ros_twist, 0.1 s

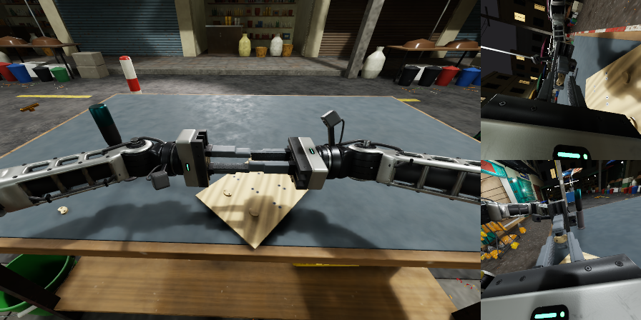R 414 -10 140, -2 100 0, 100 2 0, 25. L 412 10 140, 1 -100 0, 0 0 -100, 26. Base. Camera 127 4 359, 79 4 -61, 5 -100 0

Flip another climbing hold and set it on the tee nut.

right_twist: {linear: {x: 0.000, y: 0.000, z: 0.000}, angular: {x: 0.00, y: 0.00, z: 0.00}}
right_gripper: {position: 0.000}
left_twist: {linear: {x: 0.000, y: 0.000, z: 0.000}, angular: {x: 0.00, y: 0.00, z: 0.00}}
left_gripper: {position: 0.000}
cmd_vel: {linear: {x: 0.000, y: 0.000}, angular: {z: 0.00}}
